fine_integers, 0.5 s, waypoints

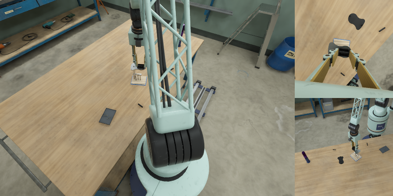R 470 -471 185, 0 0 -100, -89 -45 0, 50. Base. Camera 19 149 825, 31 -49 -81, -84 -54 0
46957,-47116,18538,-26685,16507,-34,4994,0,0,0

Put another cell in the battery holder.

44662,-49482,22119,-25942,17681,-67,6593,0,0,0
